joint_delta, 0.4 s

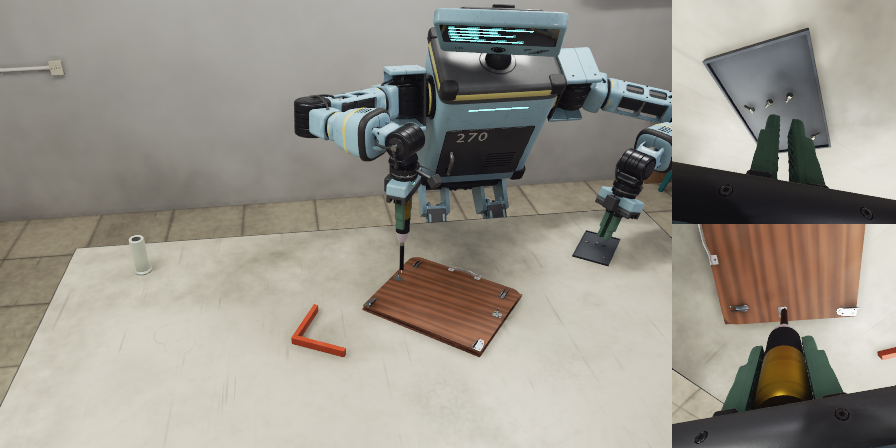R joints 131 59 -95 105 97 -93 -14, 495 -323 202, 0 1 -100, 86 -51 -1, 35. L joints 91 74 -82 131 -105 63 170, 390 263 46, 12 -29 -95, 92 39 0, 10. Torso joints 382. Base. Camera 1791 -573 995, -85 6 -52, 8 100 -3

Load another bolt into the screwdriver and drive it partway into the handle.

R485507497506488513498490 L512476495491492557435500 B500500500
